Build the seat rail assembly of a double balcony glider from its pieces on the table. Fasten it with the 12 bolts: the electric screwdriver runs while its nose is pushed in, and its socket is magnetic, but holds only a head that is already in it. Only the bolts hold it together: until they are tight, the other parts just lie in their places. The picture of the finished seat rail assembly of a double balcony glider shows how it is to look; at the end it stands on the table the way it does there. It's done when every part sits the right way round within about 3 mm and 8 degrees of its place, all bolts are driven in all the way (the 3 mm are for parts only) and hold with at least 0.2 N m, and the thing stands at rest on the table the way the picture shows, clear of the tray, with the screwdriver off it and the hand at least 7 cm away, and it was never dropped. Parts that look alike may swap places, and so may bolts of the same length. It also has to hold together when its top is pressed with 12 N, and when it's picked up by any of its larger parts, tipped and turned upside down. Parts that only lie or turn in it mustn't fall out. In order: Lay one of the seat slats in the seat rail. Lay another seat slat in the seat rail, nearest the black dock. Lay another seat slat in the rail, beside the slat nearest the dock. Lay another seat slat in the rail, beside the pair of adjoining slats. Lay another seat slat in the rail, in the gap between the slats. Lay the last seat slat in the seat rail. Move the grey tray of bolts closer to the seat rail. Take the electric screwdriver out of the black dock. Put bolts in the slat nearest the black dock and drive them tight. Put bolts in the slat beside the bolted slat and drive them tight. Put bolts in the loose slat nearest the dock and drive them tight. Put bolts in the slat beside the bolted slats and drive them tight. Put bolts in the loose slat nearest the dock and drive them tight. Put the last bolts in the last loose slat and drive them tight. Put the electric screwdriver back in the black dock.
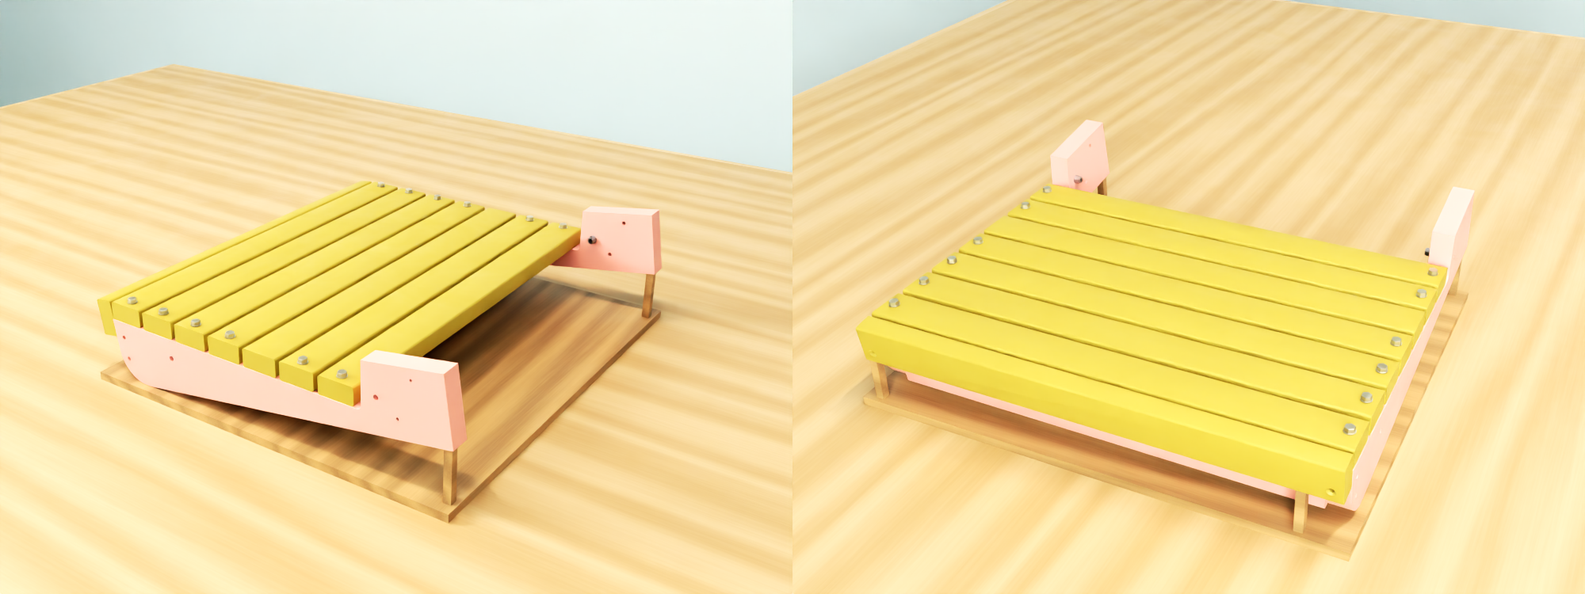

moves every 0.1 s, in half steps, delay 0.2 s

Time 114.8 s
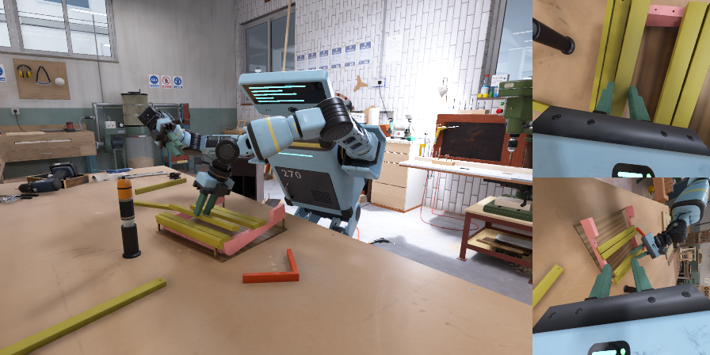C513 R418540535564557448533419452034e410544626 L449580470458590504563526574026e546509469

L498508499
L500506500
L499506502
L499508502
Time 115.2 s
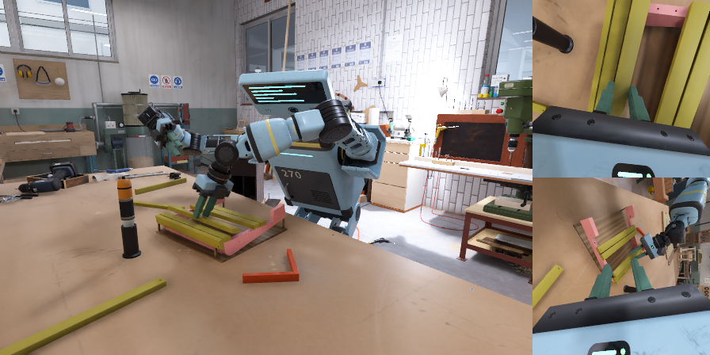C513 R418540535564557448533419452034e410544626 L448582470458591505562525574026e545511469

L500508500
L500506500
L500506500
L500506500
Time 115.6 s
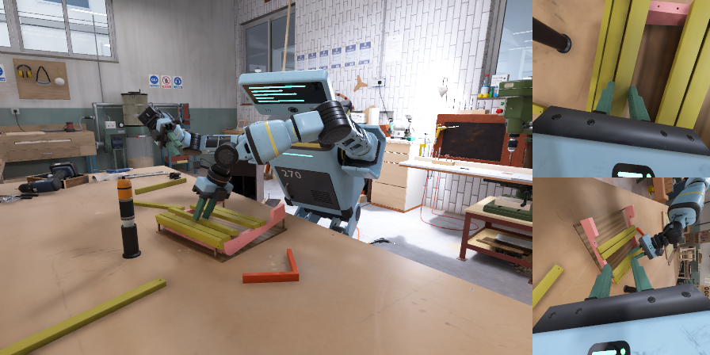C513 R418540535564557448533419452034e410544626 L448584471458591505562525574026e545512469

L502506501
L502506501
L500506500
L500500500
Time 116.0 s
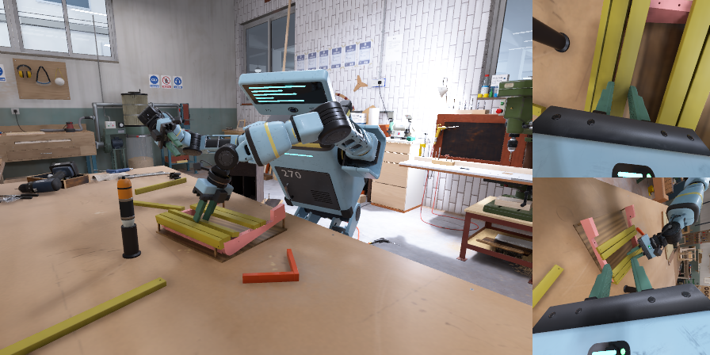C513 R418540535564557448533419452034e410544626 L448585471458591504562525574026e545512469

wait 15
L500498497
hold
L501500498500500500515
L500500500500500500507
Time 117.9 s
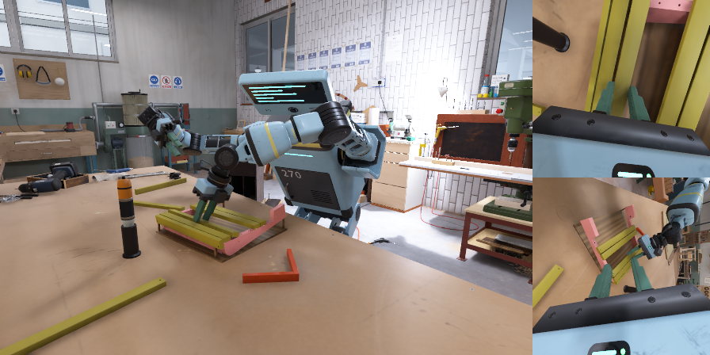C513 R418540535564557448533419452034e410544626 L448585470458591505562525574026e545512469

L500500500
hold
hold
hold
hold
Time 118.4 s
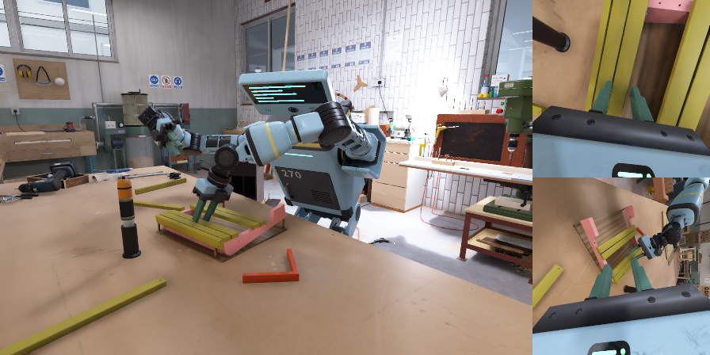C513 R418540535564557448533419452034e410544626 L448585470458591505562525574033e545512469

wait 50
R496502502503502500500 L500490500
R492502504507506500500 L498474499
R484506508513510500500 L512456491
R476510512517516501500 L535440484
R469514514523520500510 L563442477e566468473
R465514516527522501500 L582458472e587484459
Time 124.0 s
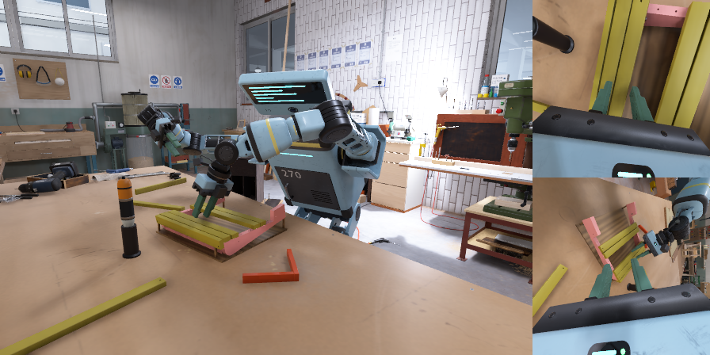C513 R415541536561560449530422444034e410543626 L450578469458591505562525574033e549508468

R461518515527522501500 L593476468
R461522518527524501500 L597484466e598508457
R463524519529524502500 L598488467
R464524520529522502500 L600494465e602528465
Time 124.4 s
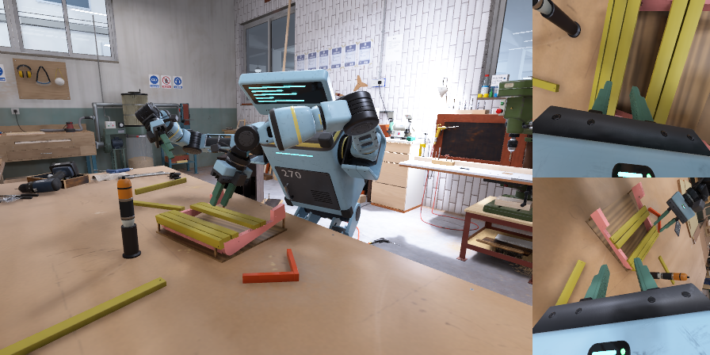C513 R407544539553570452519435426044e410541626 L468570463457590505562525574033e570506459

R464526518527522501500 L601498464
R464532518527524501500 L602502462e603534481
R465534519527522501500 L600502465
R465536519527522501500 L600506468
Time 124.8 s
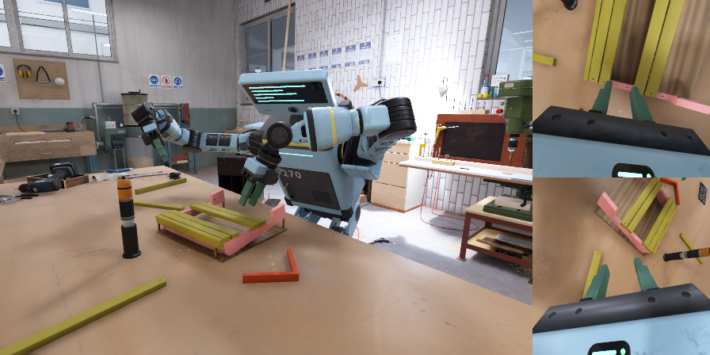C513 R399550543545580459505452412044e410540625 L490568455457590505562525574033e593511453

R463540519527522501500 L600506468e597542501
R464544520529522502500 L600506465
R464550520529524502500 L598508464501500498500
R464558520527524501500 L596510467
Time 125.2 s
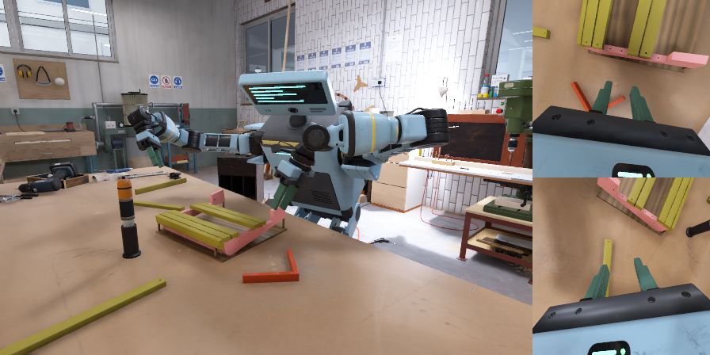C513 R391558548538587469489471405044e410541623 L512569448457590505562525574033e614520454

R464572520527522501500e499506494 L592514472
R468586518524520501500 L583514473
R475588516519516502500 L567512478
R482584514514512501500 L546508482
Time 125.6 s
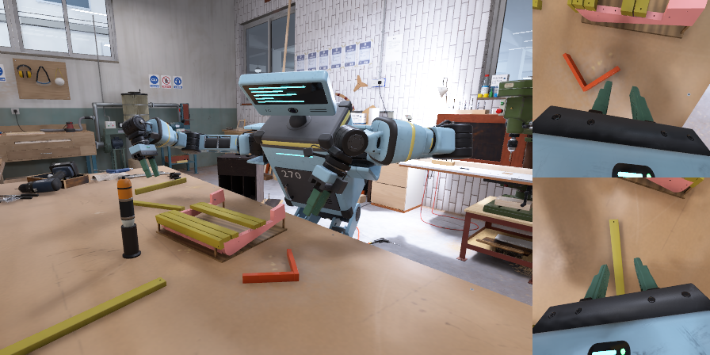C513 R384573552534592482473491404044e409543621 L532572442458590505562525575033e632528459

R487570510509508502500 L529506489
R494552505
R499530502
R500512500500500500500
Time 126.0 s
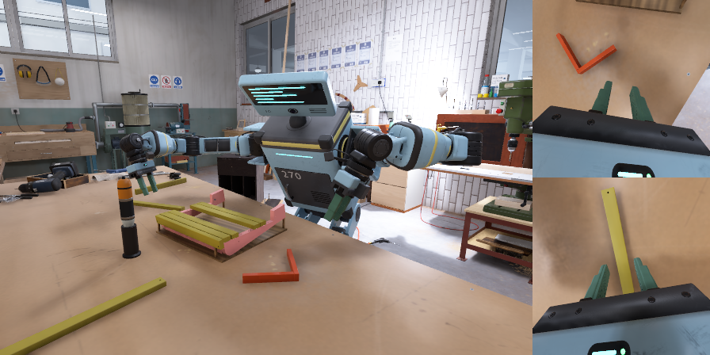C513 R380589555532594488465500406044e410547622 L542573438458591505562525575033e637530462

hold
hold
L500500500502500501500
hold
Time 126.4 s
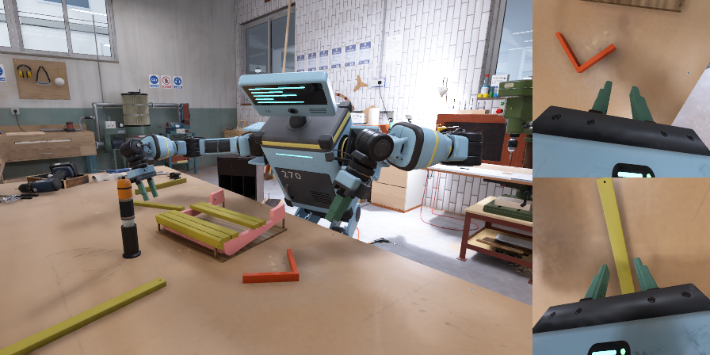C513 R380592555532594488465500406044e410547622 L541573438458591505562524575033e637530462

hold
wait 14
R500502500
R501510498
R502518497
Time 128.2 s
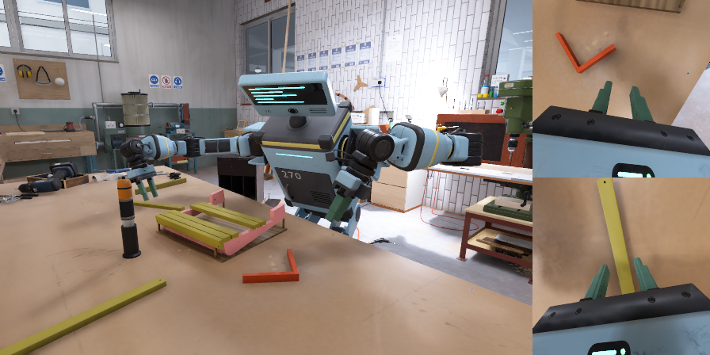C513 R380592555532594488465500406044e410547622 L541573438458590506562524575033e637530462

R504524498
R503524500
R500520500
R500512500
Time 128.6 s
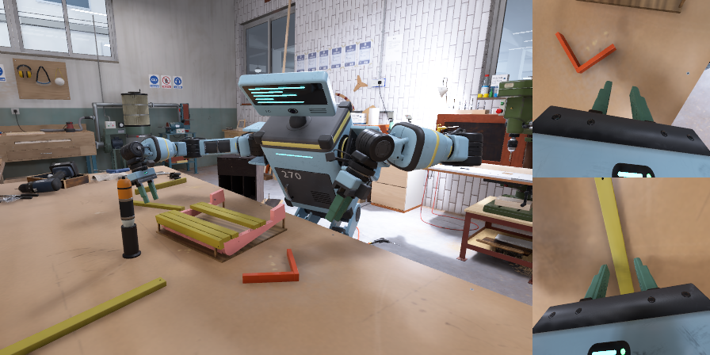C513 R381596554532594488465500406044e410549622 L541573438458590506562524575033e637530462

R500506500
hold
hold
R500500500500502500460
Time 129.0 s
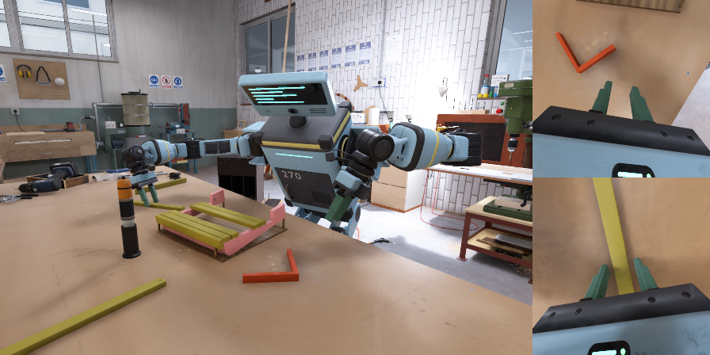C513 R381598554532594488465500406044e410549622 L541573438458590506562524575033e637530462

R500500500500502500460
R500500500500500500460
R500500500500500500471
hold
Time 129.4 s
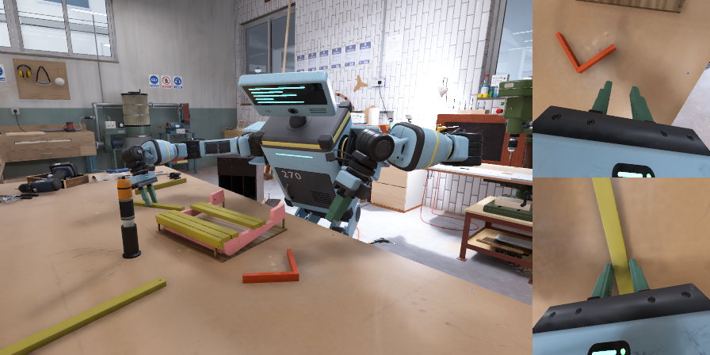C513 R381598554532594488464500407026e410549622 L541573438458590506562524575033e637530462

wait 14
R501488498
R502472497
R514452485
R530436470497504500500
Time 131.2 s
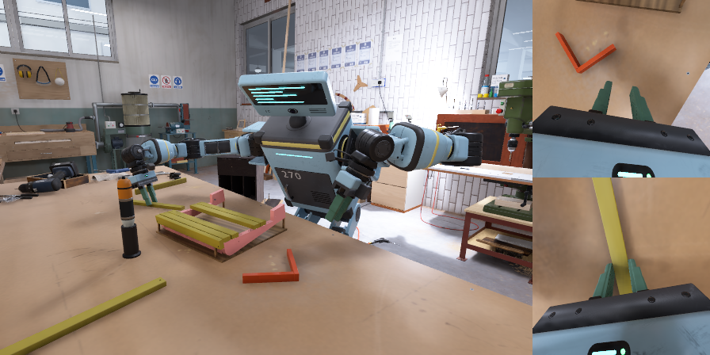C513 R381596554532594488464500407026e410549622 L541573438458590506562524575033e637530462

R544430453496506502500
R552436439496508502500
R559450429494508501500
R564464426493508502500
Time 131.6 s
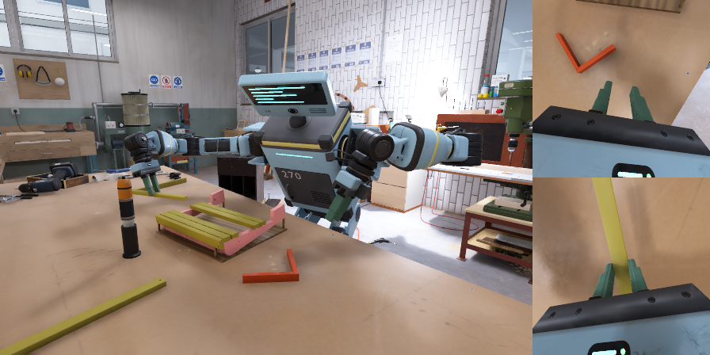C513 R389582544530594484460497408026e409546619 L541573439458590506562524575033e637530462

R567474423492508504500e496492469
R569478420493510502500
R571480421493510502500
R576486424492510504500
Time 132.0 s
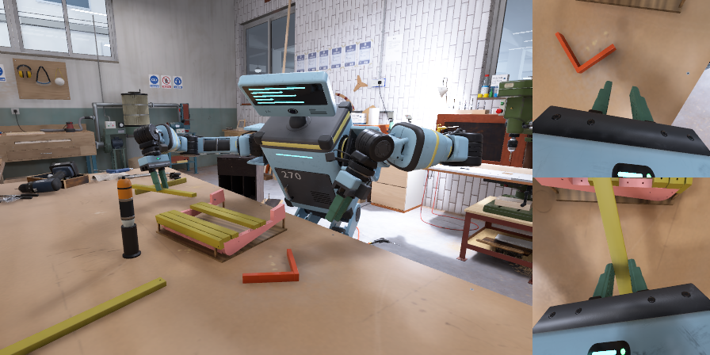C513 R404576528527594478454492412026e408544612 L541573439458590506562524575033e637531462

R574490426492510504500
R574492423493510502500
R572494422495508504500e506494439
R572498422494508505500
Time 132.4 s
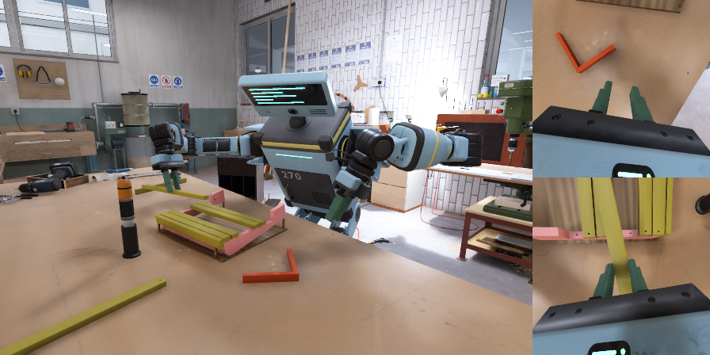C513 R420573511522593471448486416026e409545601 L541573439458590506562524575033e637531462

R571500424492510504500
R573502425493510502500
R573504425494510505500
R571512424494510505500
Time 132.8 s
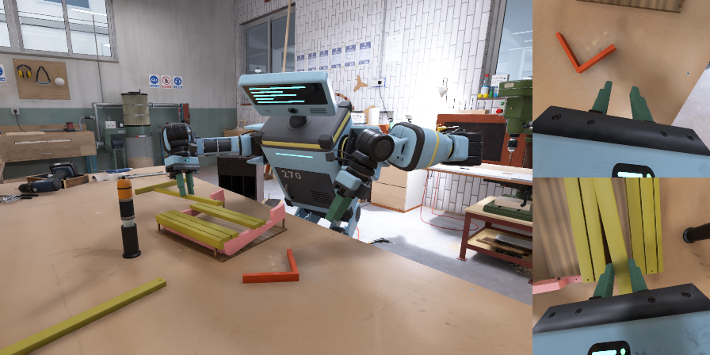C513 R436573494517592465442481421026e411544586 L541573439458590506562524575033e637530462

R566518430494508505500e527498432
R556524440495506504500
R540526455496506502500 L500500500
R524528475
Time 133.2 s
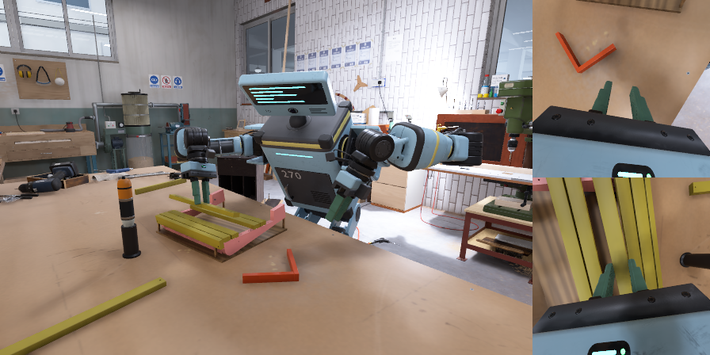C513 R450577479511591461438476425026e417544571 L541573438458590506562524575033e637530462

R509518489
R502508497
hold
hold
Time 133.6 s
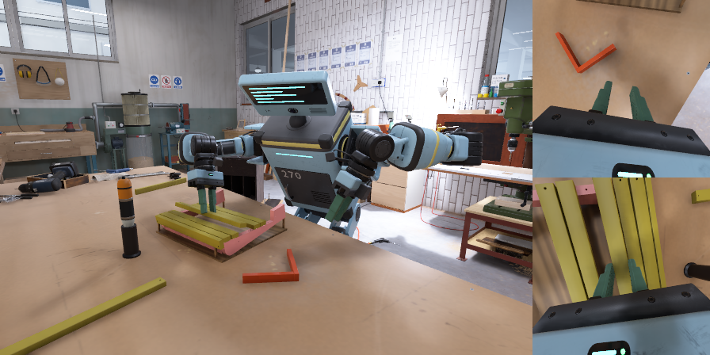C513 R454581475511591460437475426026e419546567 L541573438458590506562524575033e637530462

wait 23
R500500500499500502500
R500502500
R500504500499502502500
R500506500
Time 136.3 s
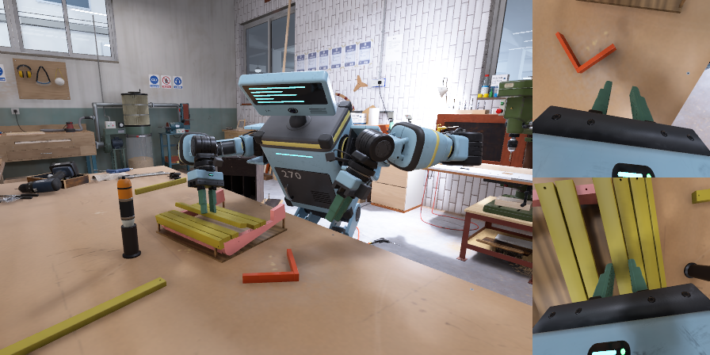C513 R454581475510591460437474426026e419546567 L541573438458590506562524575033e637530462

R500506500
R500506500
R500506500
R500506500
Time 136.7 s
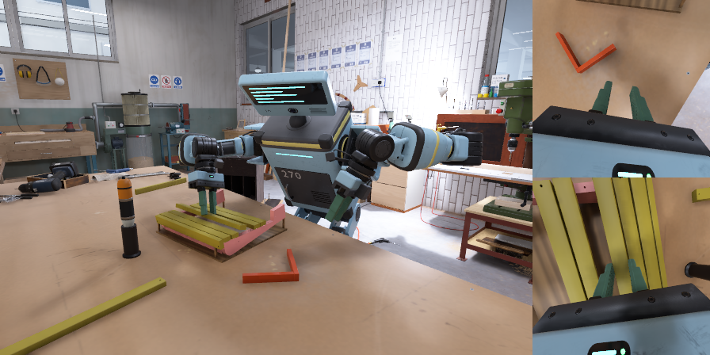C513 R454582475509591459437474427026e419547568 L541573438458590506562524575033e637530462

R500506500
R501506498
R501506498
R500506500
